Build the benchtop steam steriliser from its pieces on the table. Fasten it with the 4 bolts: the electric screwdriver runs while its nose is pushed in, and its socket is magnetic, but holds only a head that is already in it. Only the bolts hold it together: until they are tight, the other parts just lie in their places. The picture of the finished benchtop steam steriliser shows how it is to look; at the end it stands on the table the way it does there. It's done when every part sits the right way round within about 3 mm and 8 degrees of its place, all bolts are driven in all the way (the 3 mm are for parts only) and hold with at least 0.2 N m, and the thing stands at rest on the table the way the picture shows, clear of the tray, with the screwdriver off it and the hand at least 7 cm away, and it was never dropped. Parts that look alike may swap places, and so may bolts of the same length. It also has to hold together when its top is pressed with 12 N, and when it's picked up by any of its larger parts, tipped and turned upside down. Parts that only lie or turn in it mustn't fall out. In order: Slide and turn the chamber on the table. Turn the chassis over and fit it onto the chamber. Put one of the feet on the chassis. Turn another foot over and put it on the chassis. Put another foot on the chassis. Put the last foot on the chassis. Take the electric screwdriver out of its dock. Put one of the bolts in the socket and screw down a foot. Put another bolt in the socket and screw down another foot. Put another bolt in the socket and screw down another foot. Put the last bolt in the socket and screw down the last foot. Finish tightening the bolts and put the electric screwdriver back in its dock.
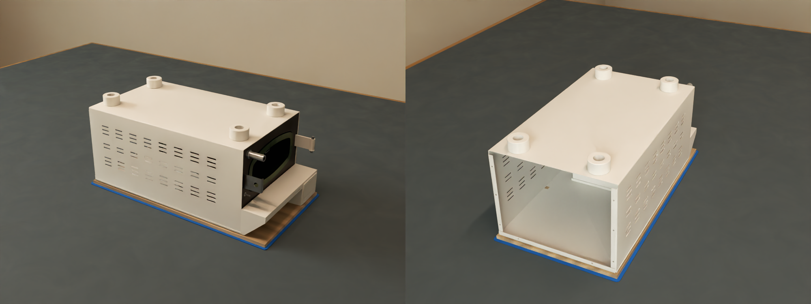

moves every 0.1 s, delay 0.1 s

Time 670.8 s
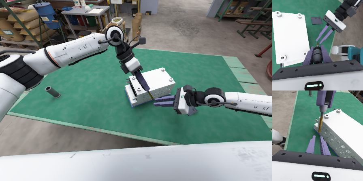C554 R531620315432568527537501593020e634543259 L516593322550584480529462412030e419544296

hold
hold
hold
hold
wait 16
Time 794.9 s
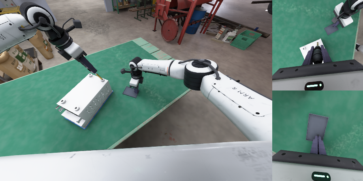C554 R502646352501600500530500595002e554553305 L442586348519596522577499436030e384534274

hold
hold
hold
hold
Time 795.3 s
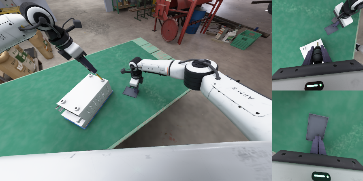C554 R502646352501600500530500595002e554553305 L442586348519596522577499436030e384534274

hold
hold
hold
hold
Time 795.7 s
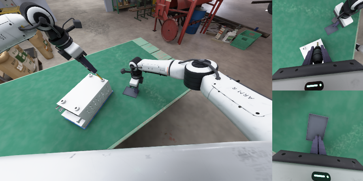C554 R502646352501600500530500595002e554553305 L442586348519596522577499436030e384534274

hold
hold
hold
hold
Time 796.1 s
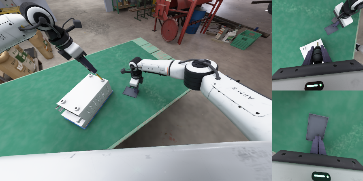C554 R502646352501600500530500595002e554553305 L442586348519596522577499436030e384534274

hold
hold
hold
hold
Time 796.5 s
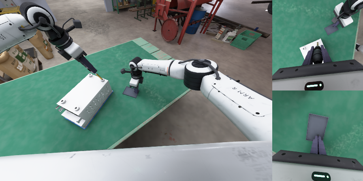C554 R502646352501600500530500595002e554553305 L442586348519596522577499436030e384534274

hold
hold
hold
hold
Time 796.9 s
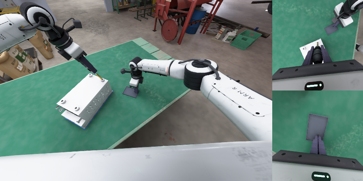C554 R502646352501600500530500595002e554553305 L442586348519596522577499436030e384534274

hold
hold
hold
L501500500
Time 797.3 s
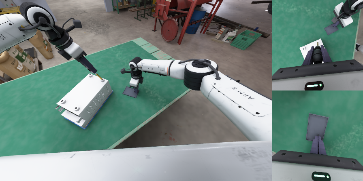C554 R502646352501600500530500595002e554553305 L442586348519596522577499436030e384534274

L501499500
L502498501499501501500
L502497503498501502500
L503496504497500502500
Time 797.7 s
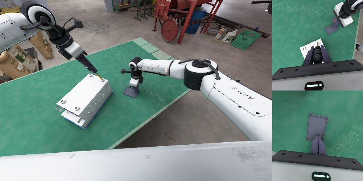C554 R502646352501600500530500595002e554553305 L443586348517596520576500436030e386534276

L502497503497499503500
L503498503497500503500
L503499504496500503500
L503498504496500503500
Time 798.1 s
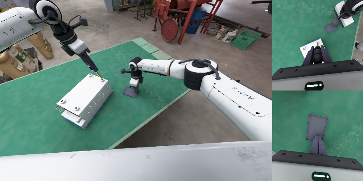C554 R502646352501600500530500595002e554553305 L444585350513598514577499436030e391532281

L503498503497500504500
L502498503497500504500
L502498503497500503500
hold
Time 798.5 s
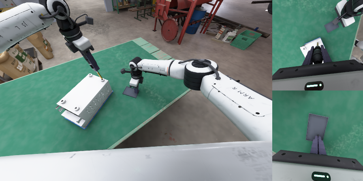C554 R502646352501600500530500595002e554553305 L445585351508599509577500436030e396531285

hold
hold
hold
hold
hold
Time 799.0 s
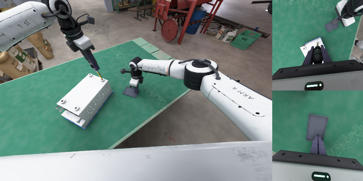C554 R502646352501600500530500595002e554553305 L445585351508599509577500436030e396531285

hold
hold
hold
hold
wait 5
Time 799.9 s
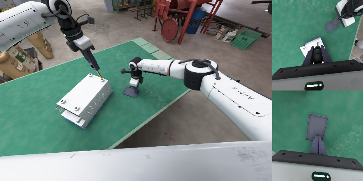C554 R502646352501600500530500595002e554553305 L445585351508599509577500436030e396531285

hold
hold
hold
hold
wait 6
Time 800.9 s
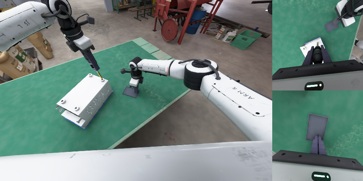C554 R502646352501600500530500595002e554553305 L445585351508599509577500436030e396531285

hold
hold
hold
hold
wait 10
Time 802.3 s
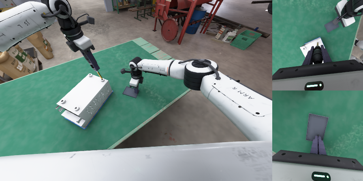C554 R502646352501600500530500595002e554553305 L445585351508599509577500436030e396531285

hold
hold
hold
hold
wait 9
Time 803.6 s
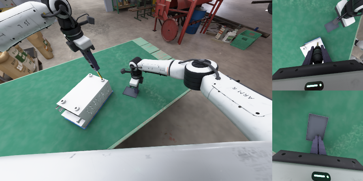C554 R502646352501600500530500595002e554553305 L445585351508599509577500436030e396531285

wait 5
L500500499
hold
hold
hold
hold
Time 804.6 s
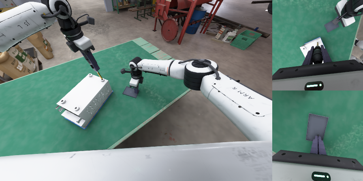C554 R502646352501600500530500595002e554553305 L445585351508599509577500436030e396531285

hold
hold
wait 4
L499500499
hold
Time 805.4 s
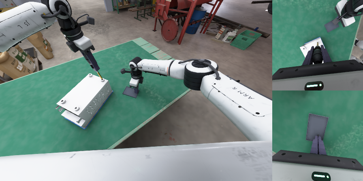C554 R502646352501600500530500595002e554553305 L445585351508599509577500436030e396531285

L500499500
hold
hold
hold
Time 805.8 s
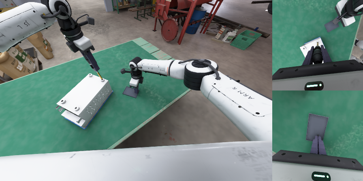C554 R502646352501600500530500595002e554553305 L445585351508599509577500436030e396531285

hold
hold
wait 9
L500500500
hold
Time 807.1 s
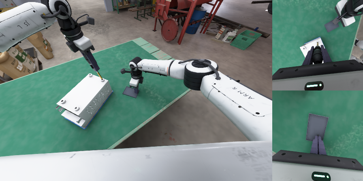C554 R502646352501600500530500595002e554553305 L445585351508599509577500436030e396531285

L500501500
L500501500
L500501500
L500501500499500500500
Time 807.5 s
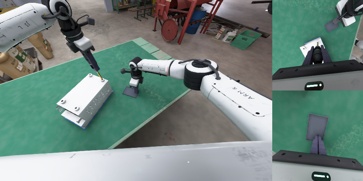C554 R502646352501600500530500595002e554553305 L445586351508599509577500436030e396531285

L500501501498500501500
L501502502497500502500
L503500503497500503500
L504499503497500503500
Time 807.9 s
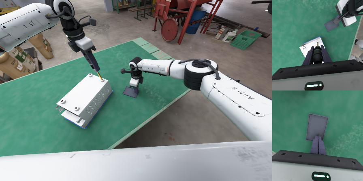C554 R502646352501600500530500595002e554553305 L445587352505600505577499436030e399531287

L503499503497500503500
L502500503497500503500
L502500503498500502500
L501500502
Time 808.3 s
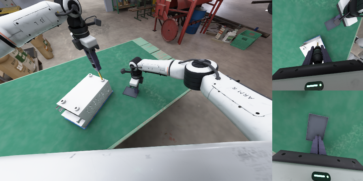C554 R502646352501600500530500595002e554553305 L446587353501600500577499436030e405530290

hold
hold
hold
hold
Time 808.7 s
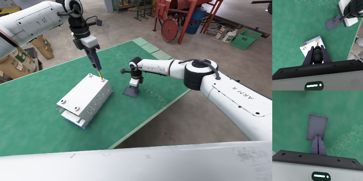C554 R502646352501600500530500595002e554553305 L446587353501600500577499436030e405530291

hold
hold
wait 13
L501500500
L501501500
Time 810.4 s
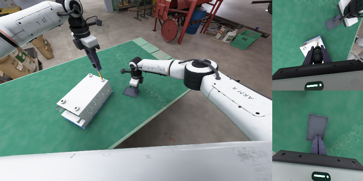C554 R502646352501600500530500595002e554553305 L446587353501600500577499436030e405530291

hold
L499500500
hold
L499500500
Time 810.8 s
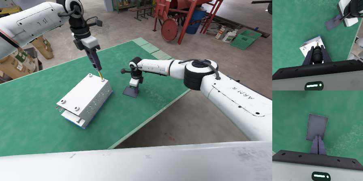C554 R502646352501600500530500595002e554553305 L446587353501600500577499436030e405530291

L499500499
hold
L501501498
L502501499
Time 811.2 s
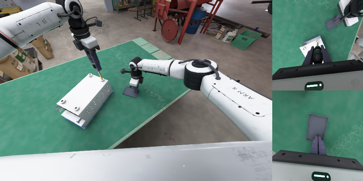C554 R502646352501600500530500595002e554553305 L446588353501600501577499436030e404530290

L502501500
L502500501
L501501502
L500501502
